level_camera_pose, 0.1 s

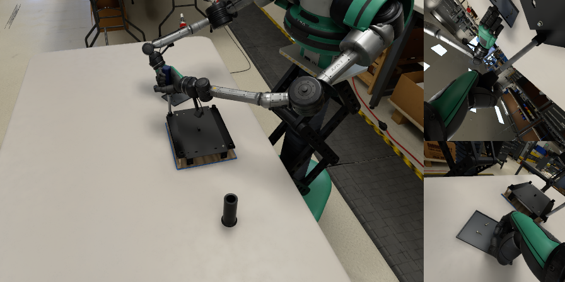R -148 802 1182, 17 98 13, 69 -2 -72, 0, tips 17 36 106, 18 58 108, 7 44 74, -10 40 66, -21 39 59. L -218 623 963, -100 6 -5, 4 -12 -99, 0, tips 35 -64 102, 20 -38 67, 5 -37 67, -9 -33 63, -22 -32 60. Base. Camera 819, 0 68 73, 100 -1 0
R463701546517598513569498428000t500500500i500500500m500500500r500500500l500500500 L445656491400506495504488401000t500500500i500500500m500500500r500500500l500500500 B500500500

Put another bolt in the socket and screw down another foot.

Rt500499500 L445657491400506496504488401000t500499499i500493492m499491492r499489491l500490486
